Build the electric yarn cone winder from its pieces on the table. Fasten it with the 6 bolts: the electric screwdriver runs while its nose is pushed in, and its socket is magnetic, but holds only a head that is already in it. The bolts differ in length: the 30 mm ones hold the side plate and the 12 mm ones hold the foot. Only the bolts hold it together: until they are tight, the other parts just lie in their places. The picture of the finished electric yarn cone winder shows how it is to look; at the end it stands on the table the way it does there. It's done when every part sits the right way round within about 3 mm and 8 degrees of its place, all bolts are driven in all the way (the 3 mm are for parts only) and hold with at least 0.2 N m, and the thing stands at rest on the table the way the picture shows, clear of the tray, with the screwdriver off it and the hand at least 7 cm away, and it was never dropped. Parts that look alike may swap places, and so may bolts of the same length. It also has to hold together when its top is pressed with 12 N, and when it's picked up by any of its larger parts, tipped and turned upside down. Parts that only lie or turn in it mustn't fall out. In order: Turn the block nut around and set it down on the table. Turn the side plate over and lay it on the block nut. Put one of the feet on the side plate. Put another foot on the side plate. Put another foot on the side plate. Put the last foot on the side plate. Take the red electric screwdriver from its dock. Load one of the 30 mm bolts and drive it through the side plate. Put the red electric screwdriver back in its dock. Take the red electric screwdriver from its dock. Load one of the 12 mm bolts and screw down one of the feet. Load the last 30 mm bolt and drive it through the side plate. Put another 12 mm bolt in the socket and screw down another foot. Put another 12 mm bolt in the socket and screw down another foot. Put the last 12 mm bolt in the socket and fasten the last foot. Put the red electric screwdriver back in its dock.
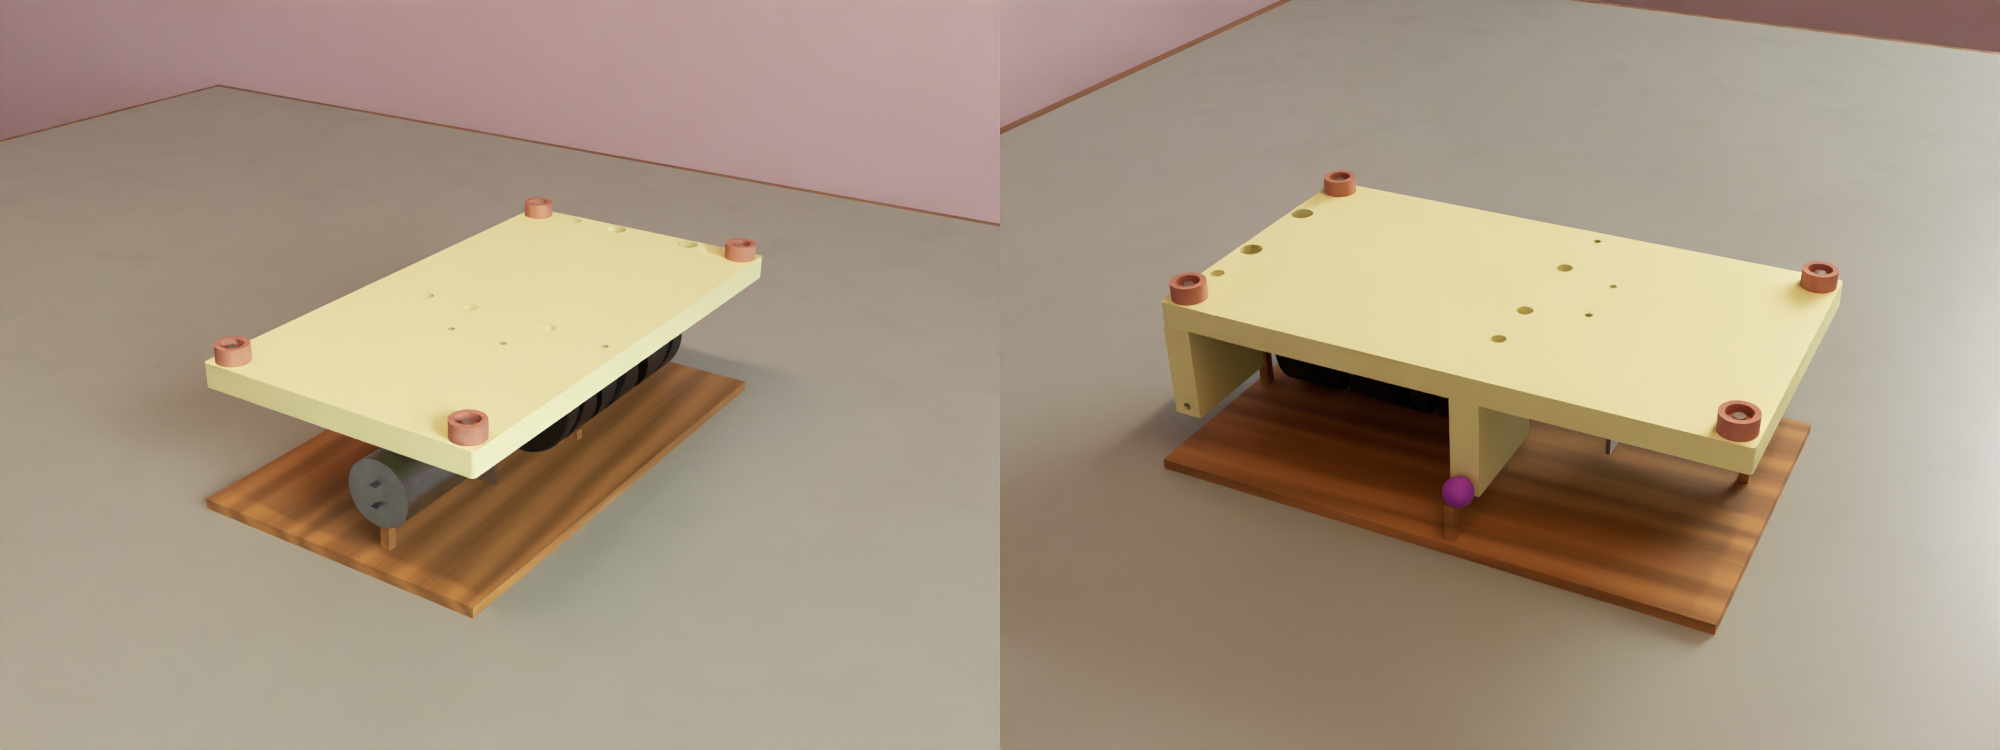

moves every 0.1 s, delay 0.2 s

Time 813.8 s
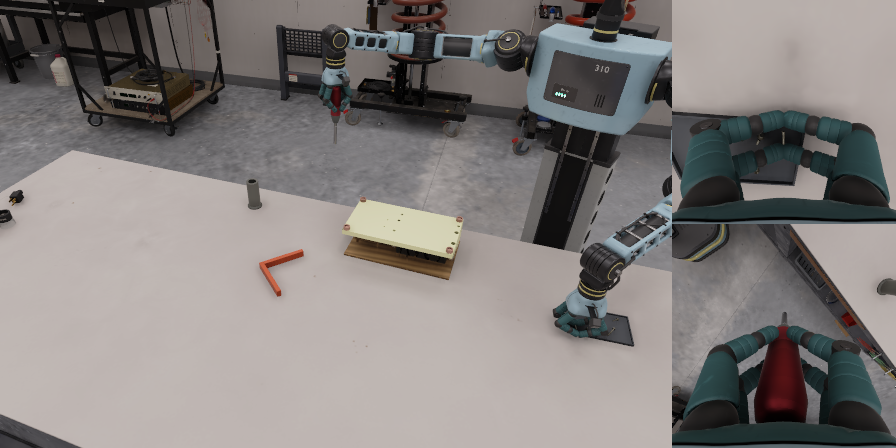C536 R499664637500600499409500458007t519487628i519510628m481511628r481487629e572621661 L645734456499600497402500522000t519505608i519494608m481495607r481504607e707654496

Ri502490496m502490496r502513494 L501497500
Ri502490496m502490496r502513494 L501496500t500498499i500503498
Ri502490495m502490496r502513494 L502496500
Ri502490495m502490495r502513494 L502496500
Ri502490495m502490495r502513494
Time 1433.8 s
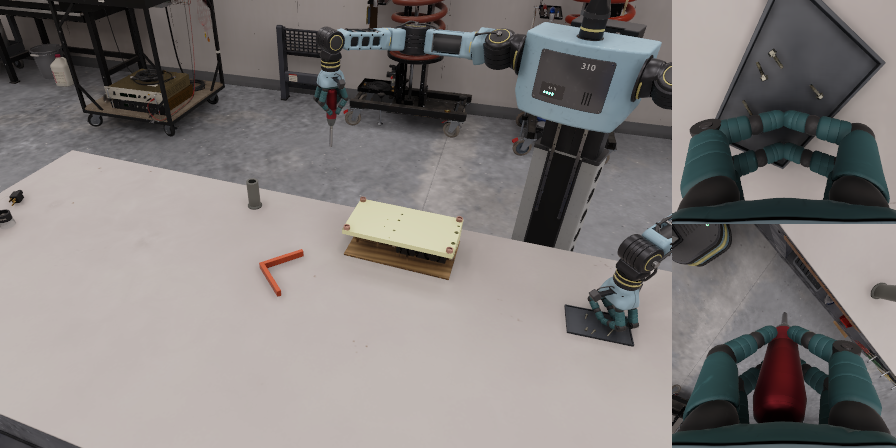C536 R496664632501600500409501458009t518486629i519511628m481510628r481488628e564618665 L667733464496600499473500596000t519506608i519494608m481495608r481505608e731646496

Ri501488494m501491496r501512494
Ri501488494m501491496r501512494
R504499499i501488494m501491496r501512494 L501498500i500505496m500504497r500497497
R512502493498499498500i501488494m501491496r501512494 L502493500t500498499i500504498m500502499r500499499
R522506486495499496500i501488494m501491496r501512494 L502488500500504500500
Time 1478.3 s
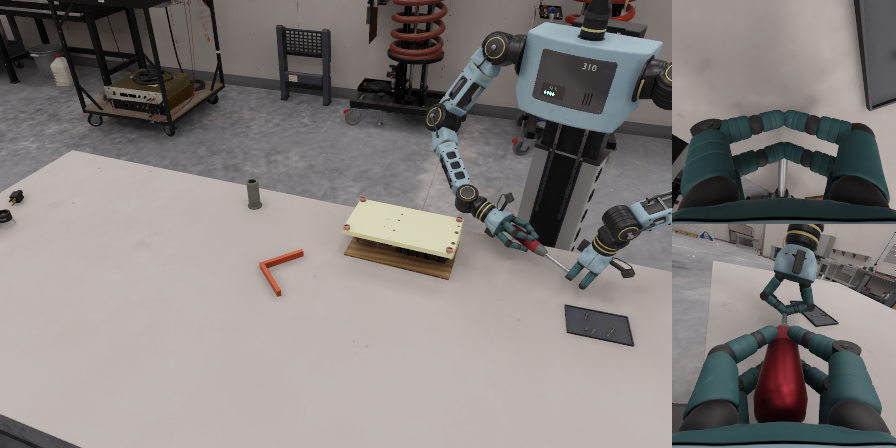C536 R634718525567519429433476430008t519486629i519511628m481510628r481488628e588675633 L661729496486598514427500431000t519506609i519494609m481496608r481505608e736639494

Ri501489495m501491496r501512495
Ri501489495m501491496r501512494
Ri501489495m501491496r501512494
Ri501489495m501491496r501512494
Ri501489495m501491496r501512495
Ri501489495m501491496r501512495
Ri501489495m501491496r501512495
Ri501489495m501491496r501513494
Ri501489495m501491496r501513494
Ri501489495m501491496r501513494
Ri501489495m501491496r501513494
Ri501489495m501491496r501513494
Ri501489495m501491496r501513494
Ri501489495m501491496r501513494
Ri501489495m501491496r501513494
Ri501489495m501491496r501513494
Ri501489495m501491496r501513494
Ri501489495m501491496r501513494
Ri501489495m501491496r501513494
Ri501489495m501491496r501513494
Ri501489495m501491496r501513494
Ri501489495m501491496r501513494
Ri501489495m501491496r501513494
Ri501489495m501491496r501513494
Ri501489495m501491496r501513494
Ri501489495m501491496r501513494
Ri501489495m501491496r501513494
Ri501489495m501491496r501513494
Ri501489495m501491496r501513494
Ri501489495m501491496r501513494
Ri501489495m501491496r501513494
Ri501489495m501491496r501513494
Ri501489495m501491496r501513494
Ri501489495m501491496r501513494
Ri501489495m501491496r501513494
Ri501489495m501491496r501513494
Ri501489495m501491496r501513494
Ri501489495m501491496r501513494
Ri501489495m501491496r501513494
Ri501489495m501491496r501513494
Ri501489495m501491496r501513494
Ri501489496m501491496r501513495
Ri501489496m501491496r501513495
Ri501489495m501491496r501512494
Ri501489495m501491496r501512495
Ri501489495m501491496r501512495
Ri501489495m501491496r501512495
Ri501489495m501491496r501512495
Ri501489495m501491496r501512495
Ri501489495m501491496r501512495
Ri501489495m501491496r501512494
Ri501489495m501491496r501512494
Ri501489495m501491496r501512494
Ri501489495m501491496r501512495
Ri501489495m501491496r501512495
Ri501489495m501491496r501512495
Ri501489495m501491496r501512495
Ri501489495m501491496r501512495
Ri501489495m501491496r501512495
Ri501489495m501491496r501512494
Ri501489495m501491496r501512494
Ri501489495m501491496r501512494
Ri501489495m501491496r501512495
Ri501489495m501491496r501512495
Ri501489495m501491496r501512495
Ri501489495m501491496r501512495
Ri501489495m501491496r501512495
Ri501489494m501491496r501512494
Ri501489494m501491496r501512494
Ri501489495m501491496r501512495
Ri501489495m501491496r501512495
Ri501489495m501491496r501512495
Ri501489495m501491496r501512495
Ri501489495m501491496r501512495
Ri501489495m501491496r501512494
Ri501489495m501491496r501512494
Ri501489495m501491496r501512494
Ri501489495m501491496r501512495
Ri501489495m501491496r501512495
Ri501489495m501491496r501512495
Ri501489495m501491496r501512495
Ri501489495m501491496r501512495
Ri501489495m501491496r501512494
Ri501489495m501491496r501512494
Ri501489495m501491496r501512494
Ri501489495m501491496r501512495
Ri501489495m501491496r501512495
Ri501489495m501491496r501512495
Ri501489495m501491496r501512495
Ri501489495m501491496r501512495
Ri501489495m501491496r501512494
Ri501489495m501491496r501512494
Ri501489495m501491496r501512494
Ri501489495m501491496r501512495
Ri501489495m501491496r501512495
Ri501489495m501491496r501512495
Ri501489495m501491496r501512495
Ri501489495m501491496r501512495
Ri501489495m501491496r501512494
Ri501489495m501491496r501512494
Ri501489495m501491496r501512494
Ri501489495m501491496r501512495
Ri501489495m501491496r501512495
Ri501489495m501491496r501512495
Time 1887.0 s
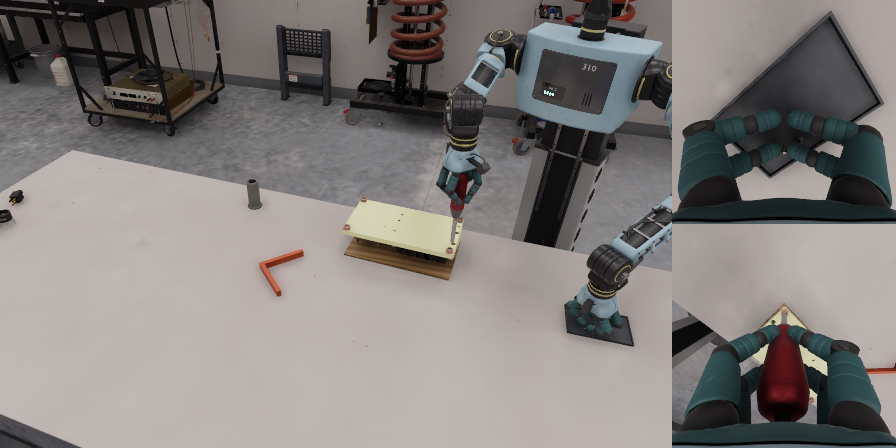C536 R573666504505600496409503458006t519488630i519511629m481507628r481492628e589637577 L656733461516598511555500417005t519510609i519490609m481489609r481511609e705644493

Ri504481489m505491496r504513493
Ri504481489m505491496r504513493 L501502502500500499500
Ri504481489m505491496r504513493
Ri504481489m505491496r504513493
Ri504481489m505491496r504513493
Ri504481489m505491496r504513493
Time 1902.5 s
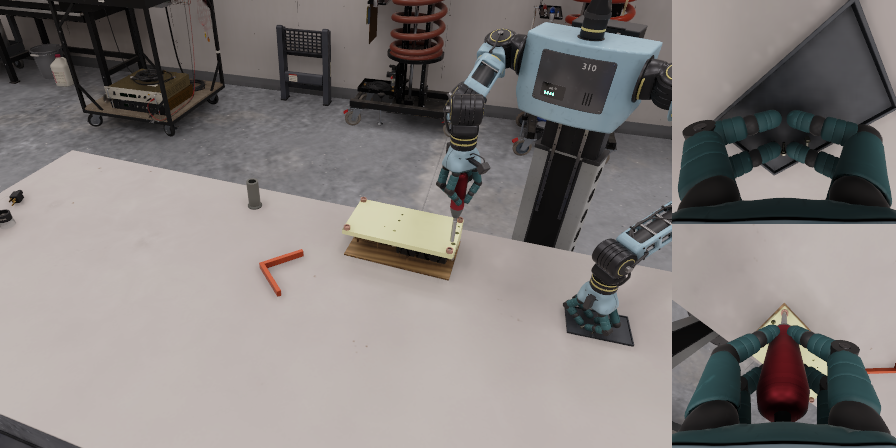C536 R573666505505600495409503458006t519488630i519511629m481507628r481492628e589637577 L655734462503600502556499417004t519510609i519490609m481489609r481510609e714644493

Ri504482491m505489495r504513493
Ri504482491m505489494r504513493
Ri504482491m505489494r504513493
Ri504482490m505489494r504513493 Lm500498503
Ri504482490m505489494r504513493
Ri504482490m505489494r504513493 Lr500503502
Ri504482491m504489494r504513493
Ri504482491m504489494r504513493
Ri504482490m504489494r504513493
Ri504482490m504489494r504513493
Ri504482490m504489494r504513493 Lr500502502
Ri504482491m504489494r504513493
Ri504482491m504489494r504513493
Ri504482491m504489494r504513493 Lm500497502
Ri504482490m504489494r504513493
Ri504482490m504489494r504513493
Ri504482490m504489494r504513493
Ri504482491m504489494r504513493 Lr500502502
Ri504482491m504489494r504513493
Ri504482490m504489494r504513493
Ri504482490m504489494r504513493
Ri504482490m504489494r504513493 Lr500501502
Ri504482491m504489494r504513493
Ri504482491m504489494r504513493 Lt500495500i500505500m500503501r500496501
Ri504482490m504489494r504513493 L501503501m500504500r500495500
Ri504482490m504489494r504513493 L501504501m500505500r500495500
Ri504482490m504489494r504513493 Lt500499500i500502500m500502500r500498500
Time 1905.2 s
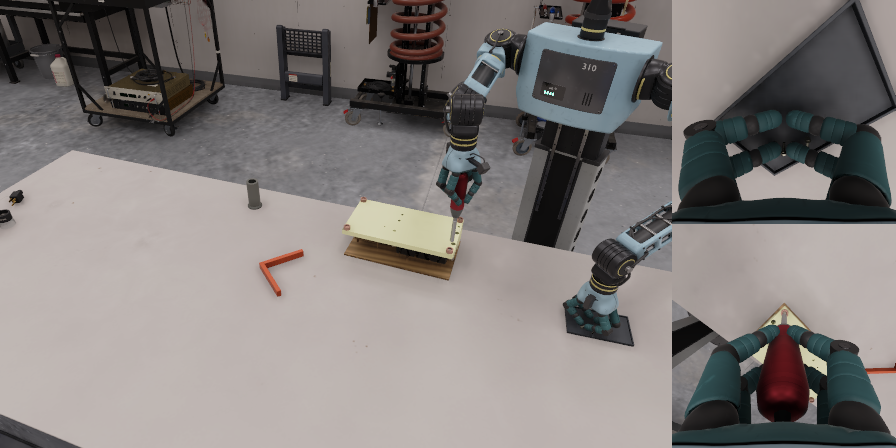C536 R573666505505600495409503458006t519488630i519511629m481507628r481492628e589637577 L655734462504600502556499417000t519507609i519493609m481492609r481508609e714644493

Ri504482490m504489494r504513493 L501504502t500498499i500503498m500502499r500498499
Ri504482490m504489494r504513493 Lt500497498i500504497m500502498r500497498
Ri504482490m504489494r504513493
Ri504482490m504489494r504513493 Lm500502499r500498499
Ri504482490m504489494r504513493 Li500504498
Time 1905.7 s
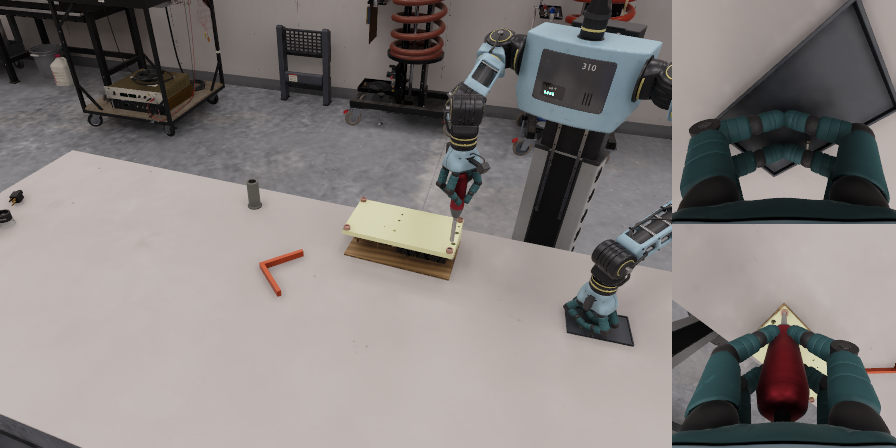C536 R573666505505600495409503458006t519488630i519511629m481507628r481492628e589637577 L655735462504600502556499417000t519505608i519494608m481494607r481505607e714644493

Ri504482490m504489494r504513493 L501502502
Ri504482490m504489494r504513493 L500501502
Ri504482490m504489494r504513493
Ri504482490m504489494r504513493 L501500502
Ri504482490m504489494r504513493
Ri504482490m504489494r504513493 L501499502
Ri504482490m504489494r504513493
Ri504482490m504489494r504513493 L501498502
Ri504482490m504489494r504513493
Ri504482490m504489494r504513493 L500498502i500505497m500502499
Ri504482490m504489494r504513493 L500498502t500497498m500503499r500497499
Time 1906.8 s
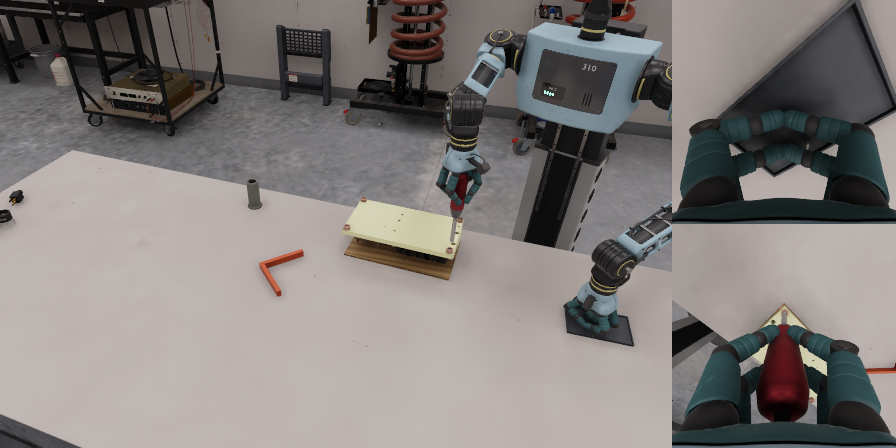C536 R573666505505600496409503458006t519488630i519511629m481507628r481492628e589637577 L655735463504600502556499417000t519506609i519494609m481494607r481505607e714644493

Ri504482490m504489494r504513493 Li500506496m500503498r500496498
Ri504482490m504489494r504513493 L501498502
Ri504482490m504489494r504513493 L501498501m500504498
Ri504482490m504489494r504513493 L501497501
Ri504482490m504489494r504513493
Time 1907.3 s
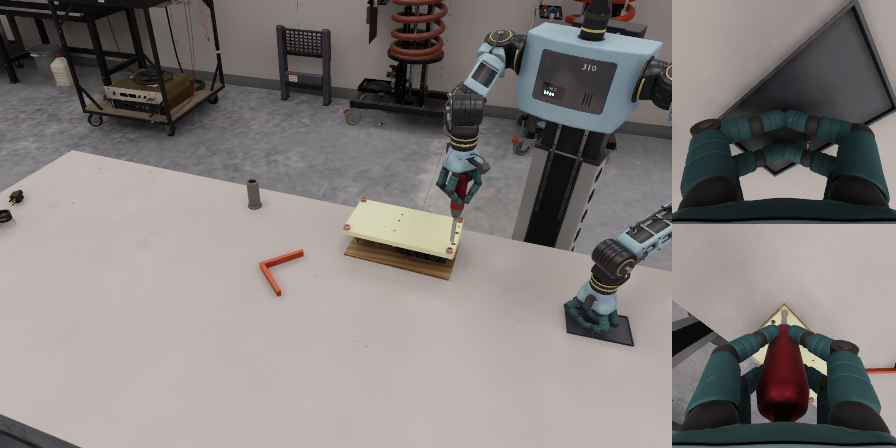C536 R573666505505600496409503458006t519488630i519511629m481507628r481492628e589637577 L655734463504600502556499417000t519506609i519494609m481494608r481505608e715644493

Ri504482490m504489494r504513493 L500497501
Ri504482490m504489494r504513493
Ri504482490m504489494r504513493 L500497501
Ri504482490m504489494r504513493 L500496501
Ri504482490m504489494r504513493
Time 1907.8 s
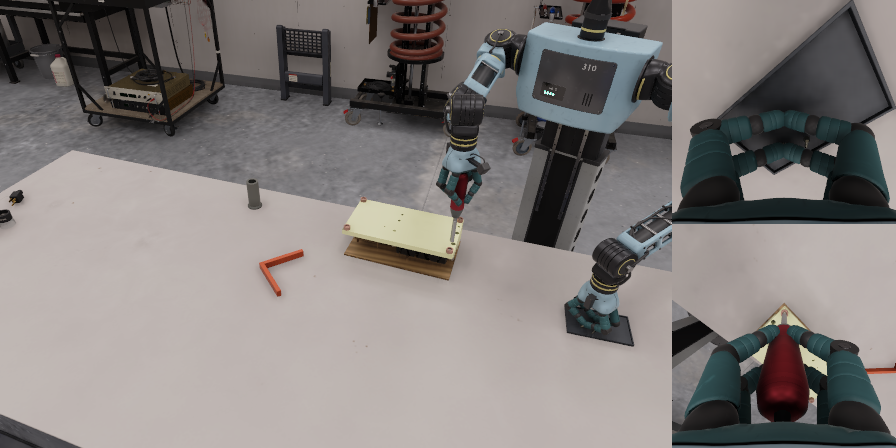C536 R573666505505600496409503458006t519488630i519511629m481507628r481492628e589637577 L655734463504600502556499417000t519506609i519494609m481495608r481505608e715644492

Ri504482490m504489494r504513493
Ri504482490m504489494r504513493 L500498502
Ri504482490m504489494r504513493
Ri504482490m504489494r504513493
Ri504482490m504489494r504513493
Ri504482490m504489494r504513493
Ri504482490m504489494r504513493
Ri504482490m504489494r504513493
Ri504482490m504489494r504513493
Ri504482490m504489494r504513493
R504499506498499498500i504482490m504489494r504513493 L500496501t500495496i500508494m500506495r500494495
R511499514494498495500i504482490m504489494r504513493e492521515 L500490501t500494496i500509493m500508494r500492494
R522499525489497491500i504482490m504489494r504513493e485537530 L500486506500506501500t500494495m500508493e505491497
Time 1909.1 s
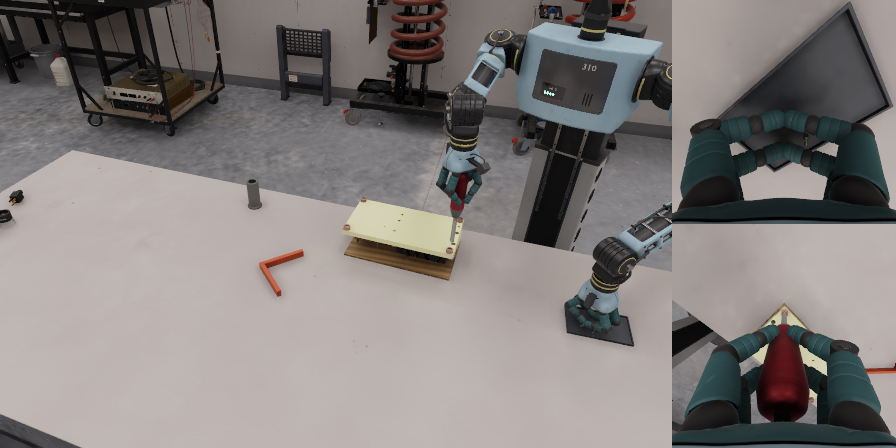C536 R573666505505600495409503458006t519488630i519511629m481507628r481492628e589638577 L655733463504600502556499417000t519506609i519494609m481495608r481505608e715643492

R533500537483495486500i504482490m504489494r504513493e482550546 L500486518501517503500i500509493
R541504545479493482500i504482490m504489494r504513493e481555560 L500490529503528504500
R545512549476492480500i504482490m504489494r504513493e483554574 L502495536504535505500t500494496
R545522549474491478500i504482490m504489494r504513493e491552583 L502498538504538506500
R543533546473491478500i504482490m504489494r504513493 L502499539503539507500
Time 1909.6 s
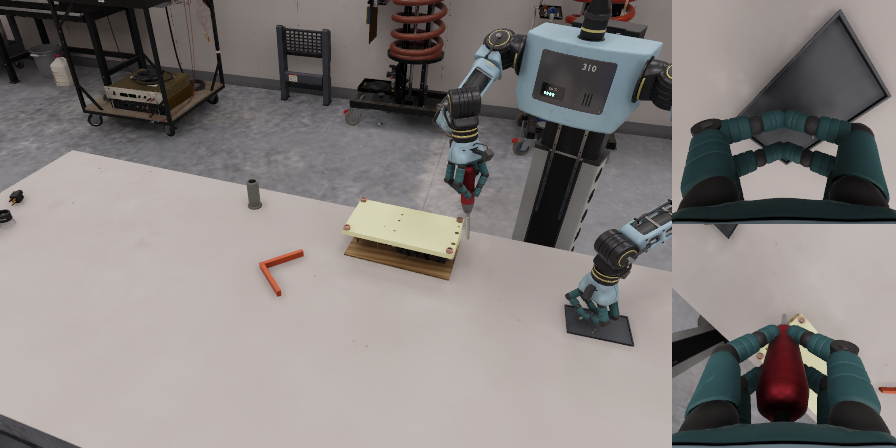C536 R584667515520595476412507453006t519488630i519511629m481506628r481492628e582657596 L655729468502600503539502408000t519505608i519494608m481495608r481505608e720640491

R539541542473492478500i504483491m504489494r504513493 L501500540503539508500
R534548537473493479500t500511495i500485493r500512494 L501499539503539508500
R530553533473493480500 L501499539502539508500
R527557531473494481500 L502499538502539508500
R526560530473496482500m500490495 L502500538501539509500
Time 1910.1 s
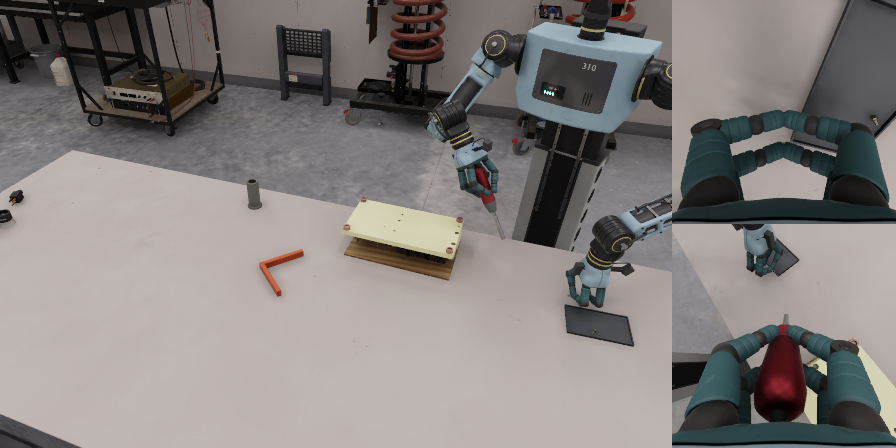C536 R600681530549571449421511440006t519488630i519510629m481506628r481492628e591676629 L655729483495600508485507401000t519505608i519494608m481495608r481505608e726640492

R526561530472497483500 L503500537501539509500
R526559527473498484500 L503500535500535509500
R526557522475499486500 L502500530500529508500
R526551512479500489500 L502500522500521506500
R526541500485500492500t499509496 L501500514
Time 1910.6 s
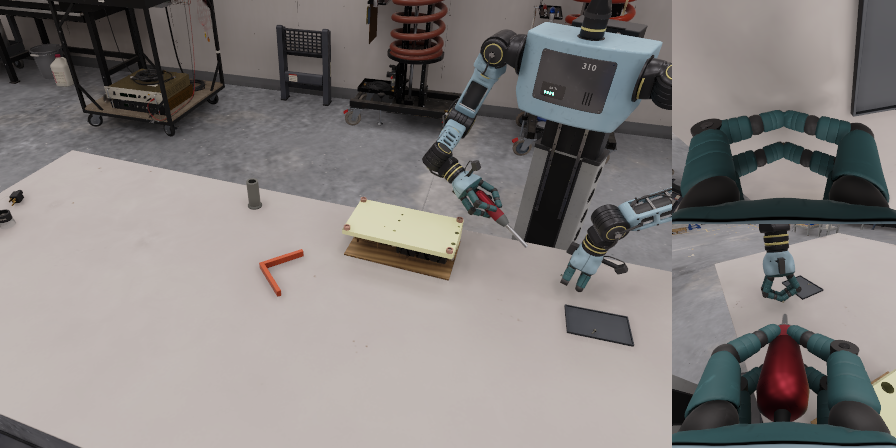C536 R611704541566533433428505431005t520489629i519511629m481506627r481492628e610682647 L656729497488598513437503422000t519505608i519494608m481495608r481505608e731640493

R525529491491500496500
R522519487
R516511489
R510505494
R505501498 L500499501
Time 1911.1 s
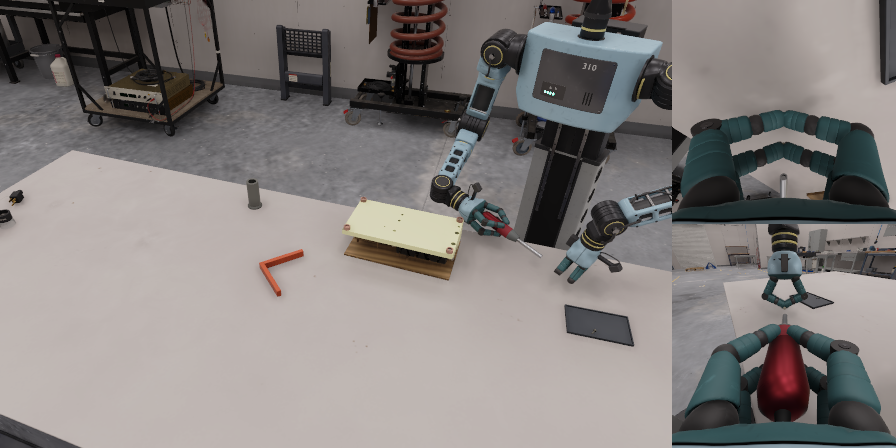C536 R620718540568515429428500431005t520489629i519511629m481506627r481492628e618684642 L656729502486598515427500432000t519505608i519494608m481495608r481505608e731640493

hold
hold
hold
hold
hold
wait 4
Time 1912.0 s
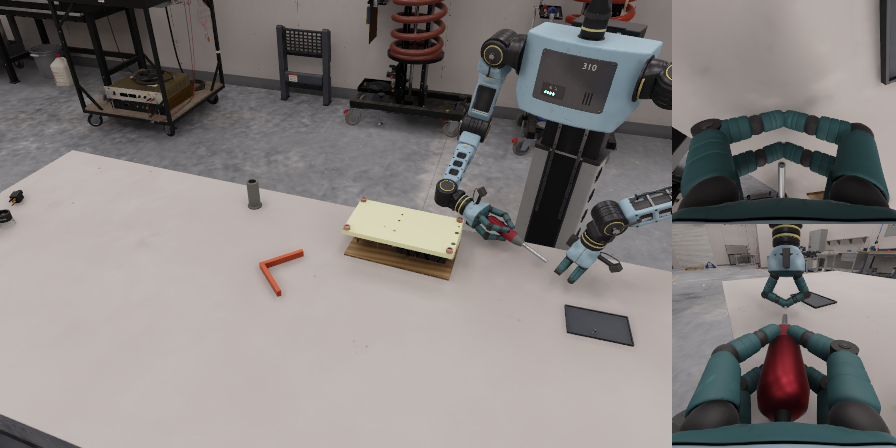C536 R622719539568515429428500431005t520489629i519511629m481506627r481492628e618684641 L656729502486598515427500432000t519505608i519494608m481495608r481505608e731640493

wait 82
Rm500489495
hold
hold
hold
hold
hold
hold
hold
hold
hold
hold
hold
hold
hold
L500500501498501499500
Rt498508497 L500500501494501495500
L500502501489501490500
L500507501486501487500
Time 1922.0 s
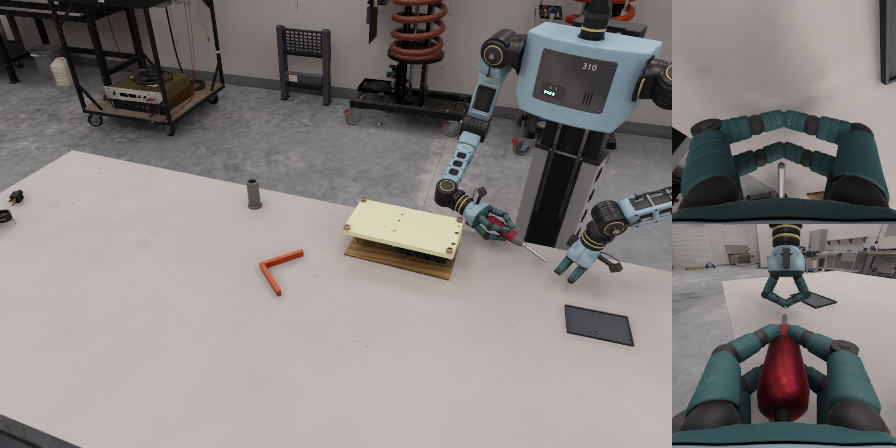C536 R622719539568515429428500431005t520489629i519511629m481506628r481492628e618684641 L656729502487598514427500432000t519505608i519494608m481495608r481505608e731640493

Rm500489494 L500511501485500487500e471507498
Rt499510496m500490495 L500512501489500491500
L500511501
L500510501
L500508502
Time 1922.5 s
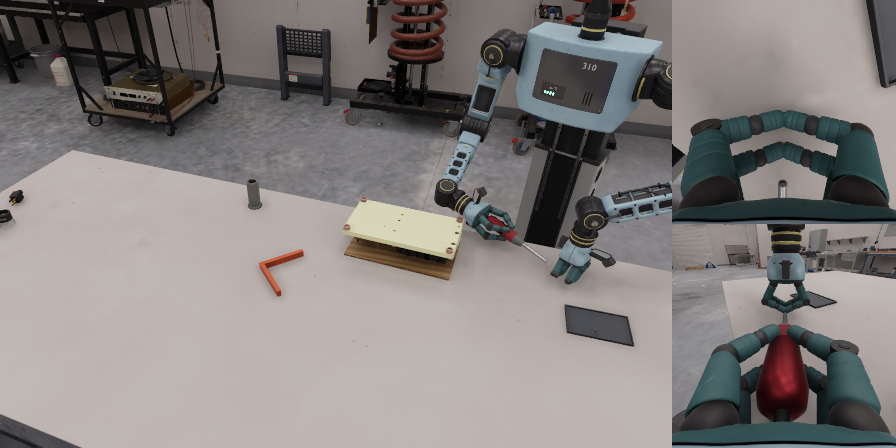C536 R622719539568515429428500431005t520489630i519511629m481506628r481492628e618684641 L656733501502600498426500432000t519505608i519494608m481495608r481504608e722642493

hold
Lt500495496r500493494
Lt500498498i500505496m500504496r500497497
Lt500502500i500499499m500498499r500502500
Lt500505501i500495501m500495501r500506501
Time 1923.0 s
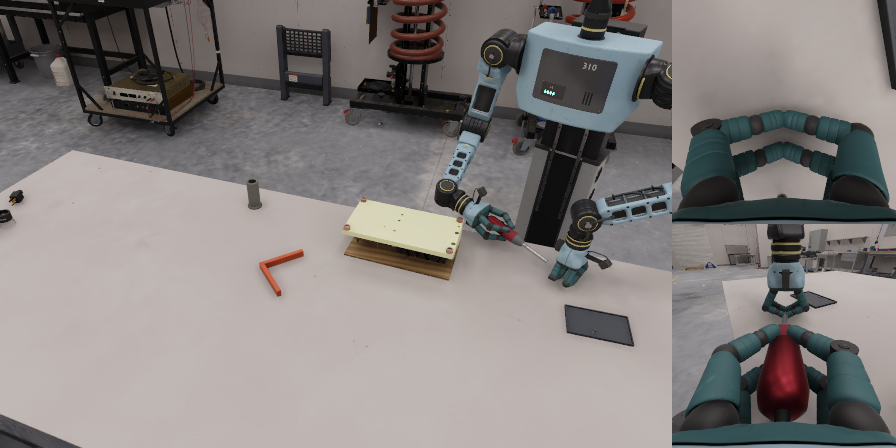C536 R622719539568515429428500431005t520489630i519511629m481506628r481492628e618684641 L656735501503600497426500432000t519505608i519494608m481495608r481504608e721643493

L500500501
hold
hold
hold
Lr500501501
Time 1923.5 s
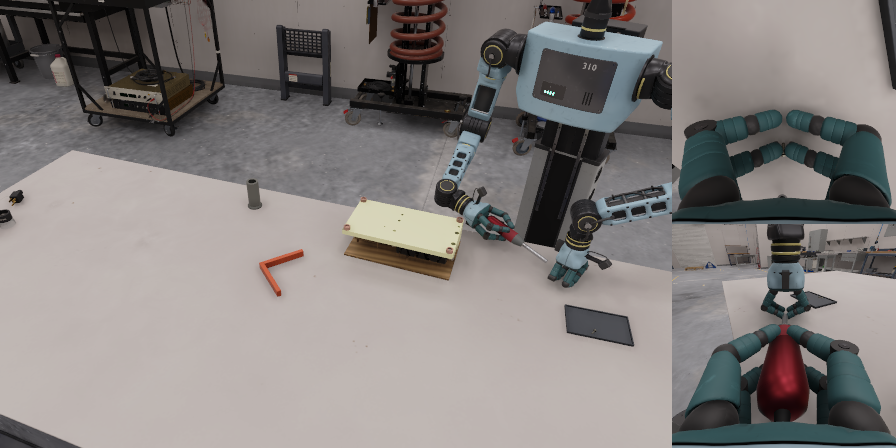C536 R622719539568515429428500431005t520489630i519511629m481506628r481492628e618684641 L656735502503600497426500432004t519510609i519490609m481491608r481510608e721643493

Lm500498501
L501500500
L501501500r500501501
hold
hold
L501502501r500502502
hold
Lm500499502
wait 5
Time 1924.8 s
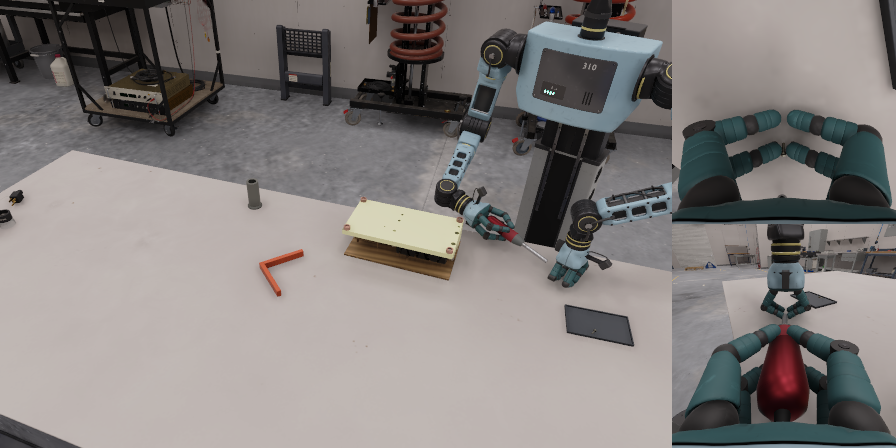C536 R622719539568515429428500431005t520489630i519511629m481506628r481492628e618684641 L656735501502600497426500432004t519510609i519490609m481490609r481510609e721643493

Rt499509496 Lm500498503r500502503
hold
hold
hold
hold
hold
Lm500497503
Lr500503503
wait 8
Lm500496503
hold
hold
hold
hold
hold
hold
Lr500504503
hold
hold
hold
hold
hold
Lr500504504
hold
hold
hold
Lm500495504
hold
hold
hold
hold
hold
Lr500505504
hold
hold
hold
hold
hold
hold
Rm501490495r501512494
Rm501490495r501512494
Rm501490495r501512494
Rm501490495r501512494
Rm501490495r501512494
Rm501490495r501512494
Rm501490495r501512494
Rm501490495r501512494
Rt498509496i501484493m501490495r501512494
Ri501484493m501490495r501512494
Ri501484493m501490495r501512494 Lr500506504
Rt499509496i500485493
hold
Lm500495503
hold
hold
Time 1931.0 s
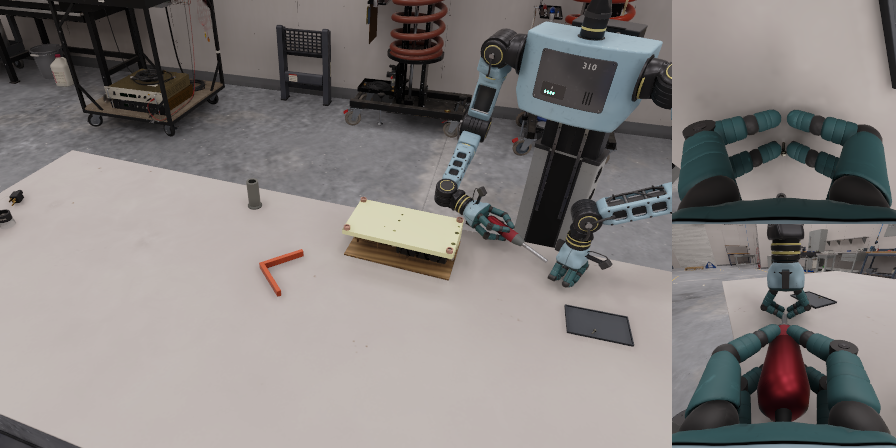C536 R622719539568515429428500431005t520489630i519511629m481506628r481492628e618684641 L656735502502600497426500432004t519510609i519490609m481489609r481511609e721643493

hold
Lt500495500i500505500m500502502r500498502
L501503500m500504501r500496501
L501504500t500495500i500505500m500505500r500495500
L501505500i500504500m500505500r500495500
L501505501t500498498i500503498m500501499r500499499
Lt500497498i500505497m500503498r500497498
hold
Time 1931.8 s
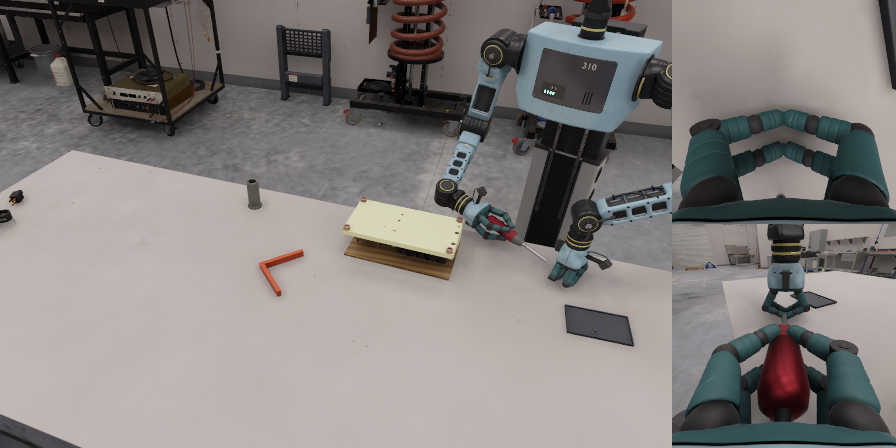C536 R622719539568515429428500431005t520489630i519511629m481506628r481492628e618684641 L656735501502600497426500432000t519506609i519493610m481494608r481506608e721643493

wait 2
L501503501
L501502501
hold
L501501501
hold
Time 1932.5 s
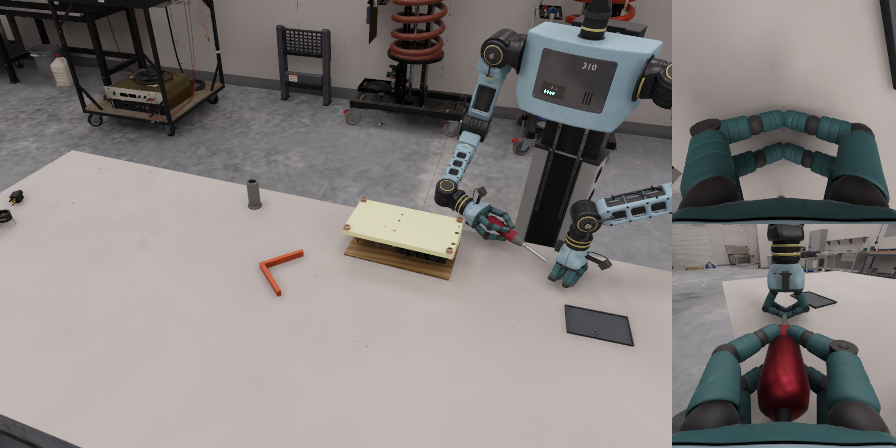C536 R622719539568515429428500431005t520489630i519511629m481506628r481492628e618684641 L656735501503600497426500432000t519505609i519494609m481494607r481505607e721644493

L501500501
hold
L501500500t500497498
hold
L500499501
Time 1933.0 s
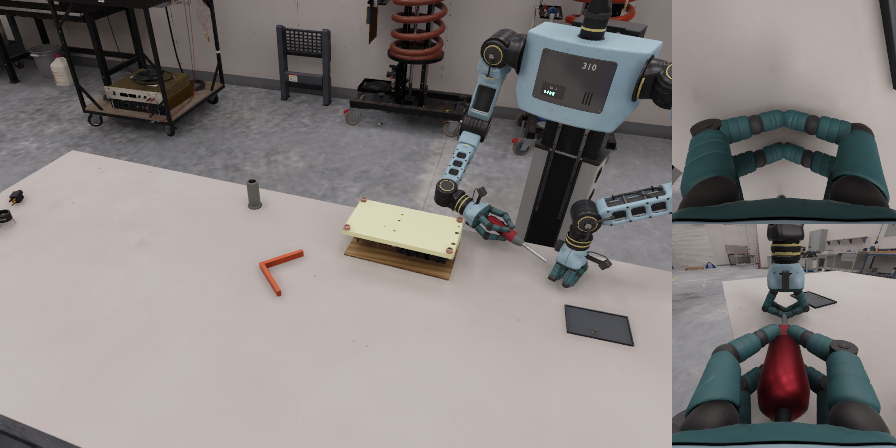C536 R622719539568515429428500431005t520489630i519511629m481506628r481492628e618684641 L656735501503600497426500432000t519506609i519494609m481495607r481505607e721644493

L500499501i500505497m500502499r500498499
Lt500496497i500506496m500503498r500497498
L500498501
L501498501
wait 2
L500498501
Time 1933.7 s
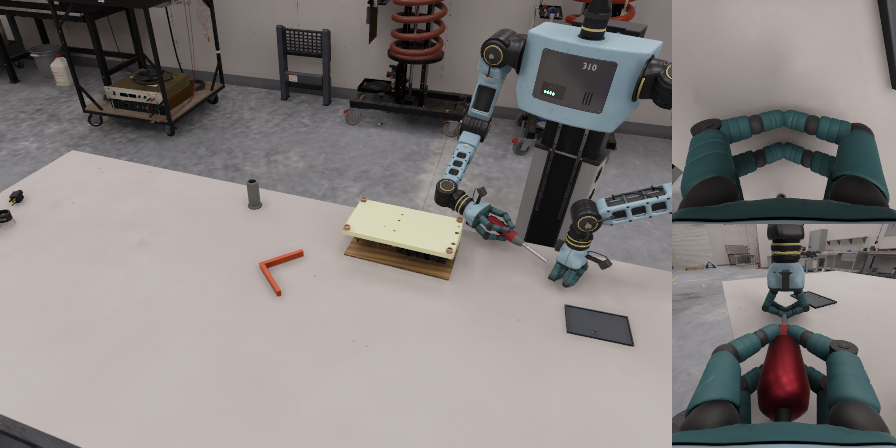C536 R622719539568515429428500431005t520489630i519511629m481506628r481492628e618684641 L656735501503600497426500432000t519505609i519494609m481495607r481505607e721643493

L500497501
L500496501
L500496501
hold
hold
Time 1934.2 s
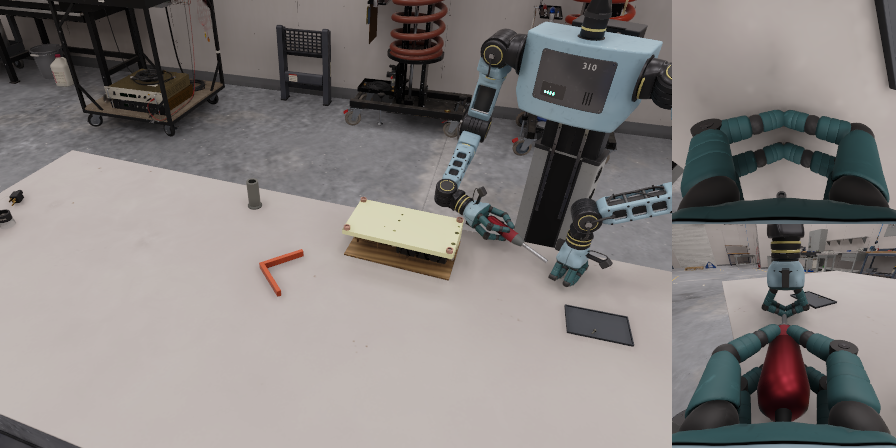C536 R622719539568515429428500431005t520489630i519511629m481506628r481492628e618684641 L656734501503600497426500432000t519505609i519494609m481495607r481505607e721643493

hold
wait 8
L501498501t500494496i500509494m500506496r500494496
L501496500t500493495i500510492m500507494r500493494
L501493500501500502500
L500491500505500505500i500510492
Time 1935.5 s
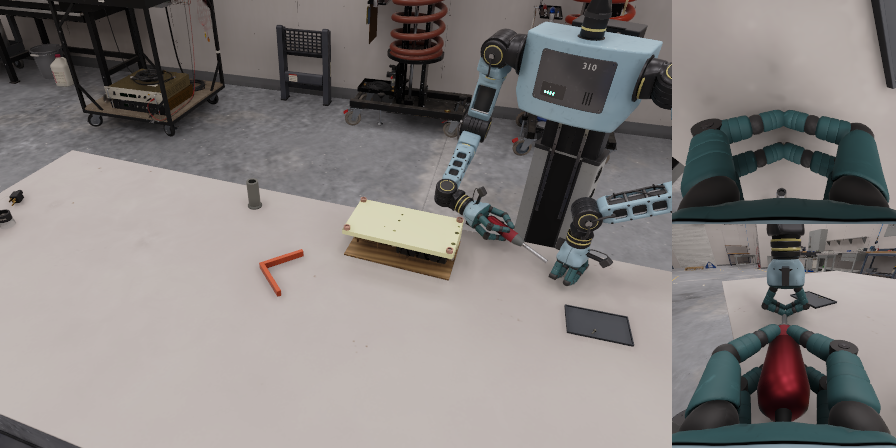C536 R622719539568515429428500431005t520489630i519511629m481506628r481492628e618684641 L656733501503600497426500432000t519505609i519494609m481495607r481505607e722643493

L500490501509500508500
L501491501512500510500
L501492501512500511500
L501494500510499510500
L501496500507499507500
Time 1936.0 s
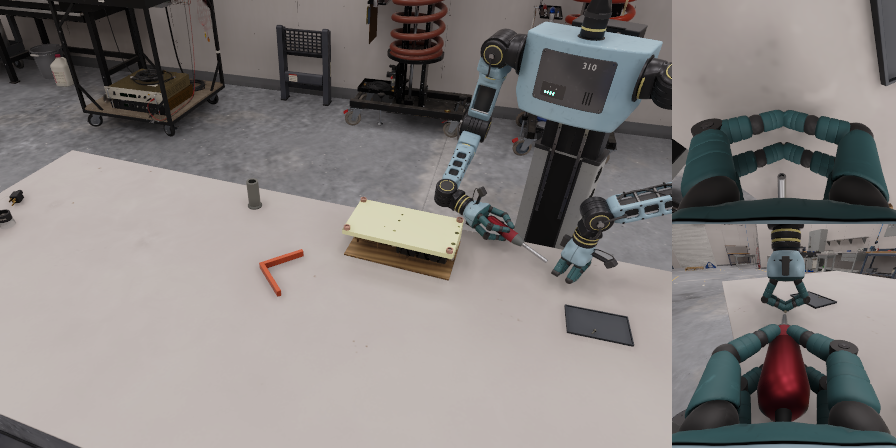C536 R622719539568515429428500431005t520489630i519511629m481506628r481492628e618684641 L656730502493599508426500432000t519505609i519494609m481495607r481505607e728640493

hold
L500499501502500502500
L500499501
hold
hold
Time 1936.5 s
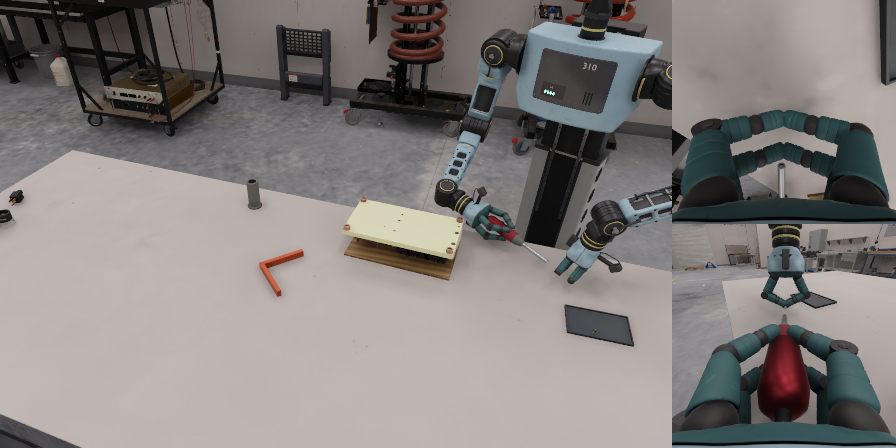C536 R622719539568515429428500431005t520489630i519511629m481506628r481492628e618684641 L656729502486598514427500432000t519505609i519494609m481495607r481505607e731640493

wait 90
R501499500497499501500 L500499502
R502498498494498505500 L499499503
R505497495490497509500
R507496492486496514500
R509496490485496515500
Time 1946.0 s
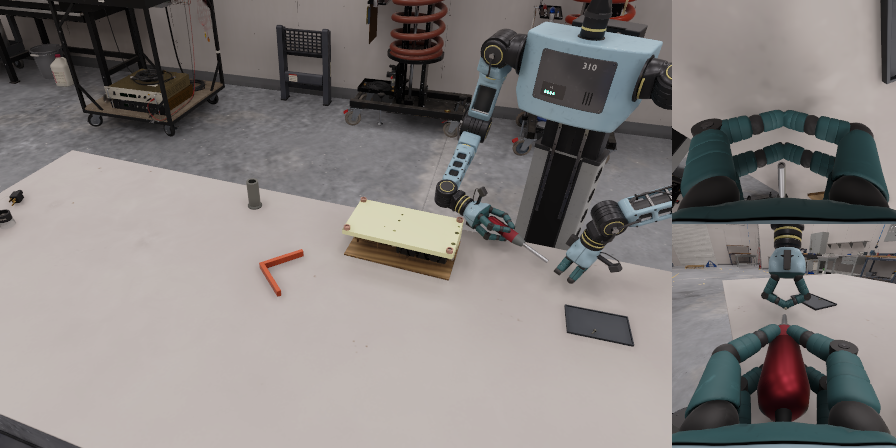C536 R623719538569514429429494430005t520489630i519511629m481506628r481492628e619684640 L656729502486598514427500432000t519505609i519494609m481495607r481505607e731640493

R509496489486497513500
R509497490490498509500
R506499493494499505500
R504500496
hold
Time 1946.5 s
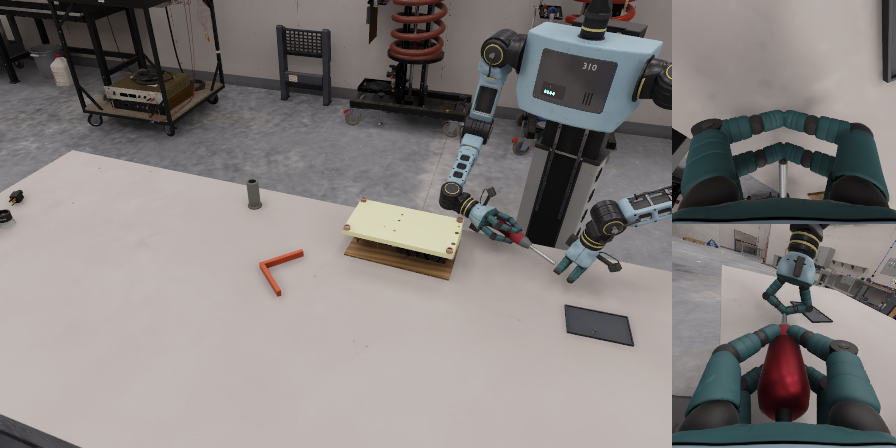C536 R626718534570514430435471430005t520489630i519511629m481506628r481492628e620684637 L655729502486598514427500432000t519505609i519494609m481495607r481505607e731640493

hold
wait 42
L498499503
L497499504
L497498504
L498498503499500501500
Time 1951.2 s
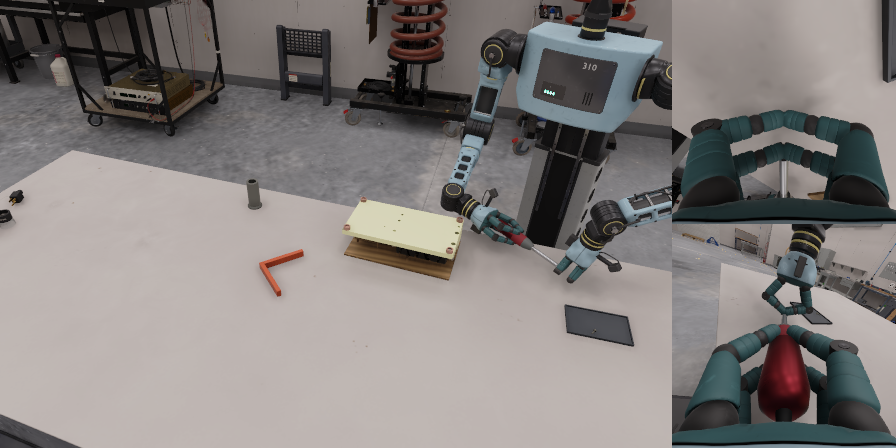C536 R626718533570513430435470430005t520489630i519511629m481506628r481492628e620684637 L655729502486598514427500432000t519505609i519494609m481495607r481505607e731640493

L499499502496499505500
L500499502494498507500
L500499502493498507500
L500499502495498505500
L500500501
